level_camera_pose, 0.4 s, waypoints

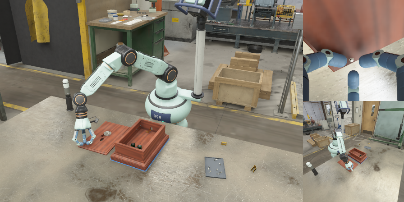R -348 887 1214, 10 94 -32, 25 -34 -91, 21, tips 0 -20 133, 15 9 133, -16 9 132. Base. Camera 907, 1 45 89, 100 -2 0
R413722553510594468525466409021t500500500i500500500m500500500 B500500500

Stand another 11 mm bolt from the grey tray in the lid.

R413721553510594468525466409021t500502500i499500499m500500499
